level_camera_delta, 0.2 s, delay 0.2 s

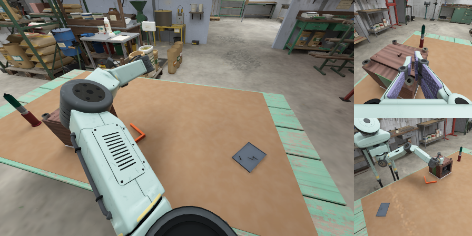R -374 318 556, -93 34 -15, -17 -1 99, 6. Base. Head 14 43. Camera 583, 0 68 73, 100 0 0

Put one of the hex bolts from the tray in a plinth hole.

R489513501495488525498 B500500500 E499500
